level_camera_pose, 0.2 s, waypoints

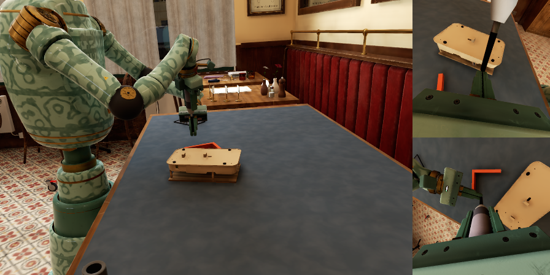R -71 243 1125, -1 94 35, 56 29 -77, 33. L -72 365 1181, 0 54 -84, -100 -1 0, 1. Base. Camera 465, -2 31 95, 100 6 0
R482561531499594535556529423033 L482591545500554416400499500001 B500500500

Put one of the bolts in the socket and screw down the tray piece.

R483561531499594535557529423023 L482591545500554416400499500000
